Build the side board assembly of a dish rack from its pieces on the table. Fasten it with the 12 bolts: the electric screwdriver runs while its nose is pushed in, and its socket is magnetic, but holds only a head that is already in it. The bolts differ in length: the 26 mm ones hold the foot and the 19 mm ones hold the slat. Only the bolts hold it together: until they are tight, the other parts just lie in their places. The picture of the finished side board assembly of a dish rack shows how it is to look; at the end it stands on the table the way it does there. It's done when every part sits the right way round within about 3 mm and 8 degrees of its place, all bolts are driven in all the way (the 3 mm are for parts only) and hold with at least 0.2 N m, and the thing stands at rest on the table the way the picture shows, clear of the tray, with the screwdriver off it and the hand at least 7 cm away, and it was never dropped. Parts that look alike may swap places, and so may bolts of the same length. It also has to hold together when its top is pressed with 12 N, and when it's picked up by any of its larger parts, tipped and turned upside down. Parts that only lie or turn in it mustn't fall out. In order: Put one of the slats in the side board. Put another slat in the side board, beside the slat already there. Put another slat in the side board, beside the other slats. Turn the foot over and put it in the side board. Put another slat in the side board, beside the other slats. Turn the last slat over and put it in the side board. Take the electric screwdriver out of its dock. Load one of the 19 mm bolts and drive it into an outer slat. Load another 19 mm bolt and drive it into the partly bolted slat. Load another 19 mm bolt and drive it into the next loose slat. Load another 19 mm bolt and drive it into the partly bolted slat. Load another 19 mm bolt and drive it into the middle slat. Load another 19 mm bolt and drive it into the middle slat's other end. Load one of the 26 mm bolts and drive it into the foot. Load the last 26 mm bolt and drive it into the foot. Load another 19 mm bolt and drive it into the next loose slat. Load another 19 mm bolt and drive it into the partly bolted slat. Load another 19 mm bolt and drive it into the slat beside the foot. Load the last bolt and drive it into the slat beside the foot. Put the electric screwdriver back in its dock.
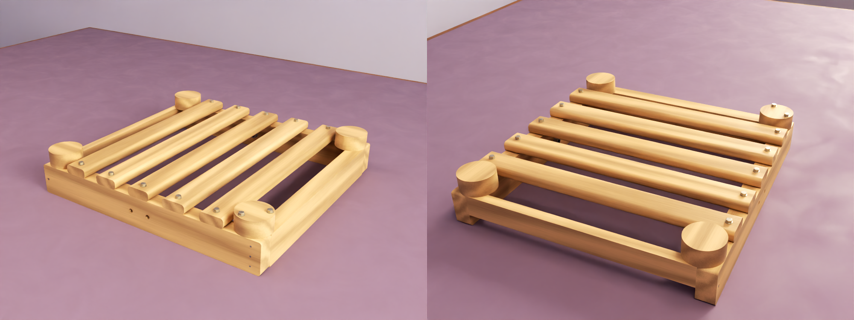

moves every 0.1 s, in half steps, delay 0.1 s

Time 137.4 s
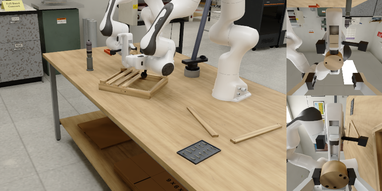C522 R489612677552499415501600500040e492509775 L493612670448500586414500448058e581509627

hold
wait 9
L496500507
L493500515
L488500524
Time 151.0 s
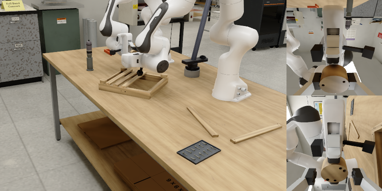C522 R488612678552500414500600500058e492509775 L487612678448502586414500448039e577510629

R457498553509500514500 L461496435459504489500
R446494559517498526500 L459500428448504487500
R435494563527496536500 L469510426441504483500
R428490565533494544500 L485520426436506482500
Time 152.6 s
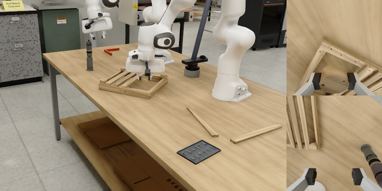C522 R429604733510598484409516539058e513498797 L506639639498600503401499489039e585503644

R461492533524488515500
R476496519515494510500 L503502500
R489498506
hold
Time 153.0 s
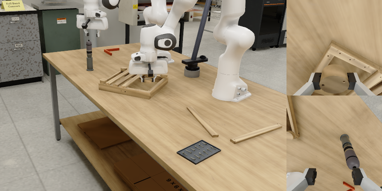C522 R422603739501600499406501533058e512498797 L508640639501600500401501490039e585503644

hold
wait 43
L500504500
L500512500
L500524500500502500500
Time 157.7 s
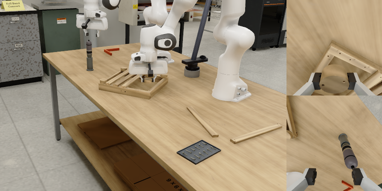C522 R422603739500600500406500533058e512498797 L508640639501600500401501490039e584504644

L500538503502502501500
L500542503
L502538501
L500526500
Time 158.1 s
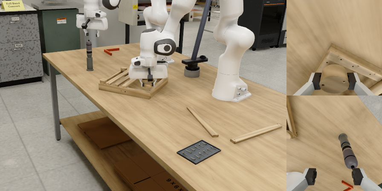C522 R422603739500600500406500533058e512498797 L508647640501600501400501491039e578507641

L500516500
L498508499
L498504499
L500504500
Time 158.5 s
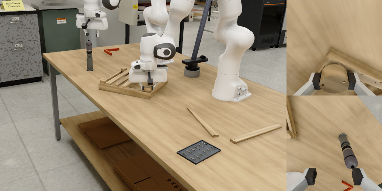C522 R422603739500600500406500533058e512498797 L508651640500600501400500490039e575509640

hold
L500504500
L500504500
L500506500
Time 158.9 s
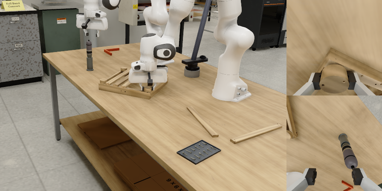C522 R422603739500600500406500533058e512498797 L508652640500600501400500490039e574509640

L500504500
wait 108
L500502500500500500514
hold
hold
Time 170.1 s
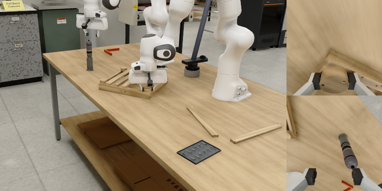C522 R422603739500600500406500533058e512498797 L508652639500600501400500491042e574510640

hold
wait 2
L500498500
L502490501
L502478501
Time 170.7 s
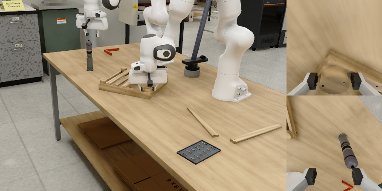C522 R422603739500600500406500533058e512498797 L508653639500600501400500491053e573510640

L500462500
L504454493500500500492
L513454482
L527464465501498498500
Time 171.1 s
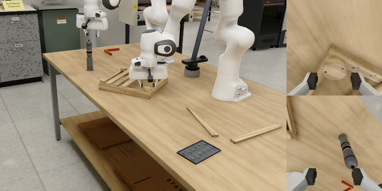C522 R422603739500600500406500533058e512498797 L508646639500600501400500491053e580506642

L542480446500496500500
L554494428
L562502419500496500500
L565504416500494500500
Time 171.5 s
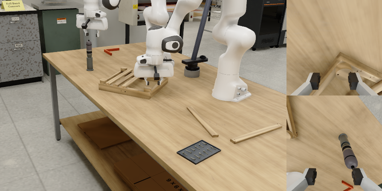C522 R422603739500600500406500533058e512498797 L517641629500600501401500489045e588502642

L566508414498494499500
L568508413498496499500
L567508413498496499500
L568508413498494499500
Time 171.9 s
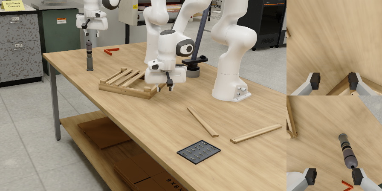C522 R422603739500600500406500533058e512498797 L530642611500600501401500486045e593501640

L568508413498494499500
L567506410498494499500
L567504410
L568504413500494500500
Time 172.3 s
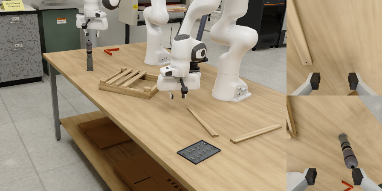C522 R422603739500600500406500533058e512498797 L545644592500600500402500483045e596501635

L566504412500494500500
L566506412498494499500
L566508414498494499500
L562508419
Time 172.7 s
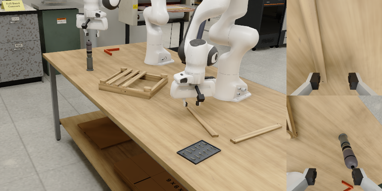C522 R422603739500600500406500533058e512498797 L559645574500600501402500479045e598502628

L557508425498496499500
L547506440498496499500
L533504459
L517500478
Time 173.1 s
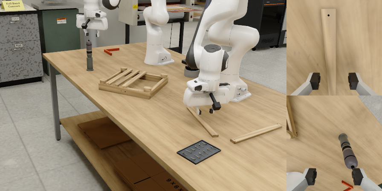C522 R422603739500600500406500533058e512498797 L571646559500600501403500477045e599505621

L505500491
hold
L500500500
hold
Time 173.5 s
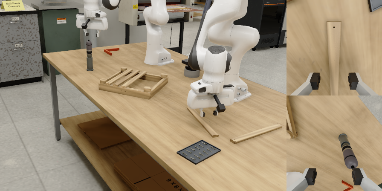C522 R422603739500600500406500533058e512498797 L573646556500600500403500476045e599505619

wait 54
L500502500
L498512499
L500524497
L501540498
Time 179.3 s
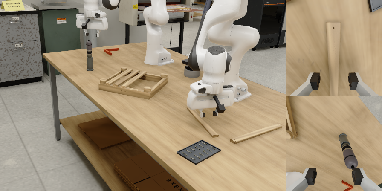C522 R422603739500600500406500533058e512498797 L573648555500600500403500476045e599506619

L503546500
L503542500
L501532498
L498524499
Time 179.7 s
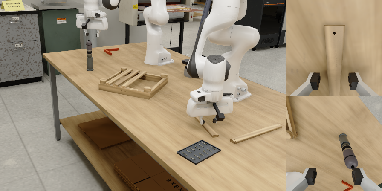C522 R422603739500600500406500533058e512498797 L573656555500600500403501476045e596510611

L500518500
L501512498
L502512501
L500510500
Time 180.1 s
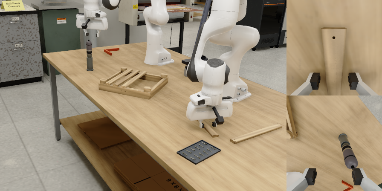C522 R422603739500600500406500533058e512498797 L573660555500600500403500476045e594513608

L500508500
hold
hold
L500500500500500500460
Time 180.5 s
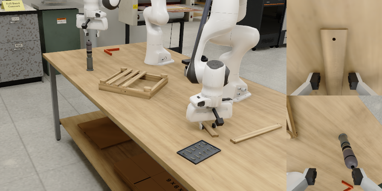C522 R422603739500600500406500533058e512498797 L573661555500600500403500476045e593514606

L500502500500500500460
L500502500500500500460
L500500500500500500460
L500498500500500500470
hold
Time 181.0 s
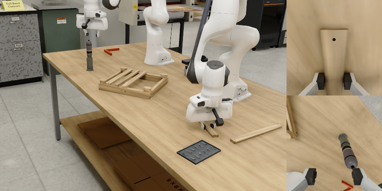C522 R422603739500600500406500533058e512498797 L573662555500600500403500476028e593514606

L500500500
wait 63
L500494500
L500488500
L497476503
L494464510500502500500
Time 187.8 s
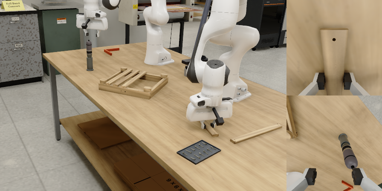C522 R422603739500600500406500533058e512498797 L573660555500600500403500476028e594513607

L482454524500504500500
L469452539500508500500
L454456556500510500500
L445462569502514501500
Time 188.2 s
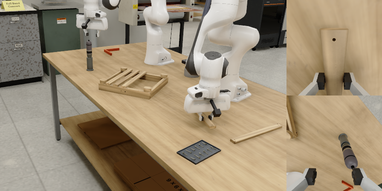C522 R422603739500600500406500533058e512498797 L570652560500600500402500479028e596508616

L439468580503516500500
L436472583501516498500
L436476583500514500500
L437478585502516501500
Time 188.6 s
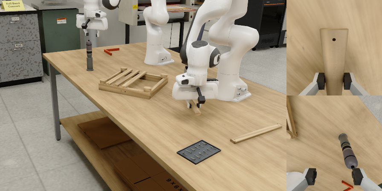C522 R422603739500600500406500533058e512498797 L557645575501600499401501489028e598502628

L437480585502516501500
L434484586502516501500
L434486586503516500500
L435488587503516500500
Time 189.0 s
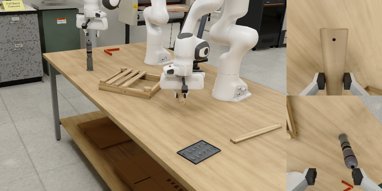C522 R422603739500600500406500533058e512498797 L544641593500600499400500500028e599500637

L435488584502516501500
L437492585502516501500
L435492584500516500500
L434494586500516500500
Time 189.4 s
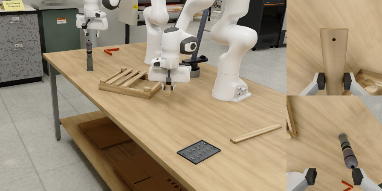C522 R422603739500600500406500533058e512498797 L531638611500600500401500511028e597500643

L434498586502516501500
L434500586502516501500
L434502586502516501500
L432502587502516501500
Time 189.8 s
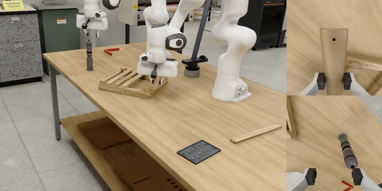C522 R422603739500600500406500533058e512498797 L516638631500600499403501523028e590501644

L432506587502516501500
L432510587502516501500
L439514579502516501500
L446516572502514501500
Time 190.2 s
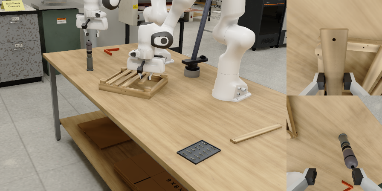C522 R422603739500600500406500533058e512498797 L502639650500600499406501535028e580506644

L458512554502510501500
L473508535502506501500
L486504517
L495502506
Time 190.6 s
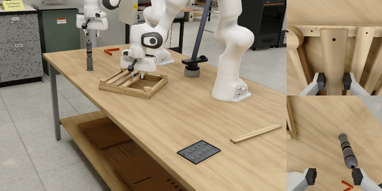C522 R422603739500600500406500533058e512498797 L494641659500600499408500540028e575508644

hold
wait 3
R500500500
hold
hold
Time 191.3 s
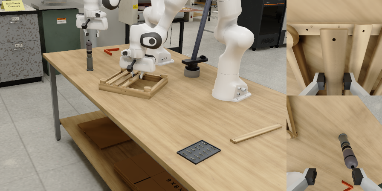C522 R422603739500600500406500533058e512498797 L494642660500600500409500540028e574509644

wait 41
L500502500
L500510500
L500518500498502499500
L500528500
L498534499
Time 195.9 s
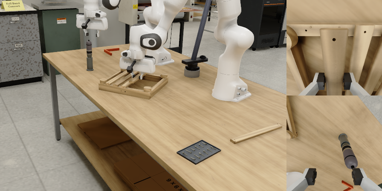C522 R422603739500600500406500533058e512498797 L494644660500600499409501541028e571510644

L500532500
L500524500
L502514501
L500508503
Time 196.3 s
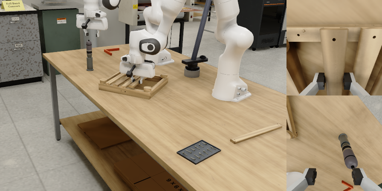C522 R422603739500600500406500533058e512498797 L494650660500600499409501541028e568513643

hold
L500502500
L501502498
L501504498
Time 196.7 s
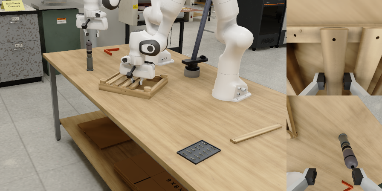C522 R422603739500600500406500533058e512498797 L494651660500600499409500541028e567514643

L500504500
L500504500
L500504500
hold
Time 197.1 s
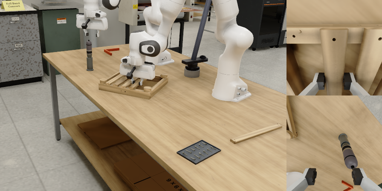C522 R422603739500600500406500533058e512498797 L494652660500600499409501541028e566514643

Le498500509
hold
hold
hold
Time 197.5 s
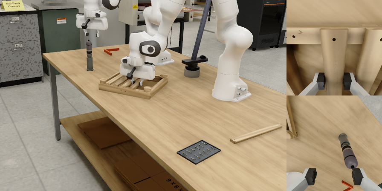C522 R422603739500600500406500533058e512498797 L494652660500600500409501541028e566514644

hold
hold
hold
hold
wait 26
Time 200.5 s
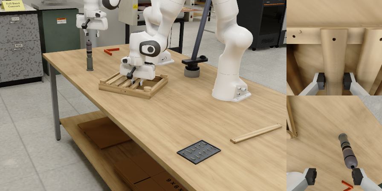C522 R422603739500600500406500533058e512498797 L494652660500600499409501541028e566514644

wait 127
L500502500500500500514
L500502500500500500510
hold
hold
L500498500
L500490500
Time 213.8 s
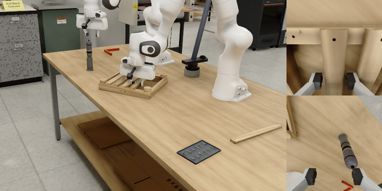C522 R422603739500600500406500533058e512498797 L494652660500600499409501541038e566514644

L501478498
L503464497500498500500
L510454488501492498508
L525452474503484497500
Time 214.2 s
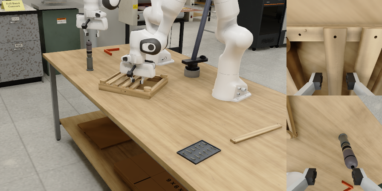C522 R422603739500600500406500533058e512498797 L494648660500600499409500540038e569512644

L542460454502474494500
L558470439502464494500
L570478428504458493500
L574482424502456491500
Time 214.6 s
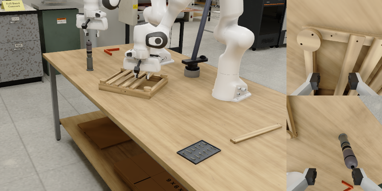C522 R422603739500600500406500533058e512498797 L502639651502600501403502524046e581505645

L574484424501454490500
L575488422501454490500
L577490421501454490500
L576492418499452489500
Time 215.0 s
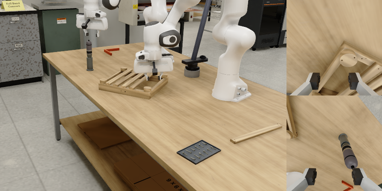C522 R422603739500600500406500533058e512498797 L518636635507600504401507491046e593501646

L576494418499452489500
L576498418498454487500
L575500419498454487500
L577500421498454487500
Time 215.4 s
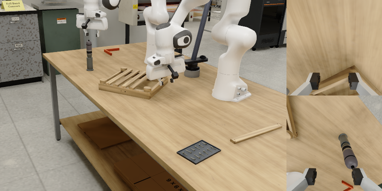C522 R422603739500600500406500533058e512498797 L534635618512599507410514458046e601499646

L577502421495454488500
L576502418495454488500
L576504418495454488500
L575504417493454486500
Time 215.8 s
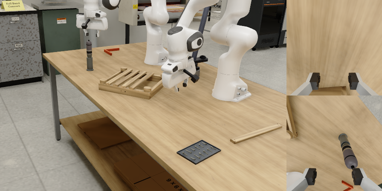C522 R422603739500600500406500533058e512498797 L551635600518598511434520427046e605498643

L576504418492454485500
L576504418492454485500
L576506418492456485500
L578508419492456485500
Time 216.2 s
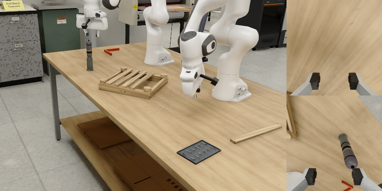C522 R422603739500600500406500533058e512498797 L565636585522597513461521411046e605499639

L576510418492456485500
L576512418490456484500
L576514418490456484500
L576514418490456484500
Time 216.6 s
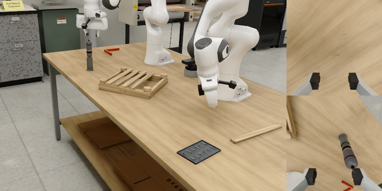C522 R422603739500600500406500533058e512498797 L581638568528595517494519402046e604501629

L576516418489458482500
L578520419489458482500
L574522424488460484500
L567522429488464484500
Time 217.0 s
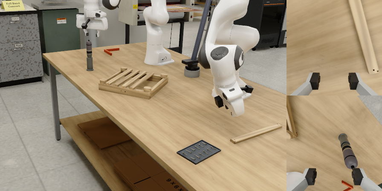C522 R422603739500600500406500533058e512498797 L599641550533592521531510405046e602507615

L554518441491470486500
L539514457492480491500
L525508474494488495500
hold
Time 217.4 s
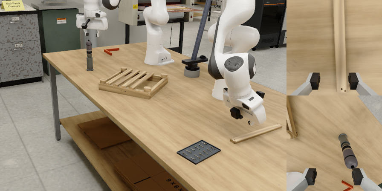C522 R422603739500600500406500533058e512498797 L609644540536591522548502413046e601511608

L501500496
hold
hold
hold
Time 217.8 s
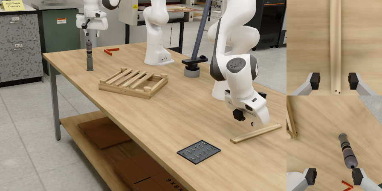C522 R422603739500600500406500533058e512498797 L610645538536591521550500413046e600511608

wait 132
L500502500
L498510499
L500520497
L498536496500498500500
